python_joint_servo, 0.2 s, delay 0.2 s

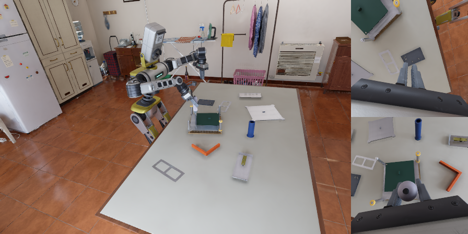R joints 114 48 -108 118 -101 56 -134, 482 -118 224, 50 28 -82, 50 -87 0, 35. L joints 98 56 -72 115 -75 110 -58, 369 232 272, -1 0 -100, -87 50 1, 11. Torso joints 353. Base. Camera 1033 -1212 873, -48 71 -52, 86 51 -9
right.servo_j([1.985, 0.840, -1.888, 2.060, -1.756, 0.981, -2.346])
right.gripper.move(0.035)
left.servo_j([1.711, 0.986, -1.264, 2.011, -1.307, 1.914, -1.011])
left.gripper.move(0.011)
torso.move(0.353)
base.move(0.000, 0.000, 0.000)

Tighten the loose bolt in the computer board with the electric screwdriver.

right.servo_j([1.975, 0.841, -1.893, 2.063, -1.767, 0.973, -2.341])
right.gripper.move(0.015)
left.servo_j([1.711, 0.985, -1.264, 2.009, -1.307, 1.915, -1.012])
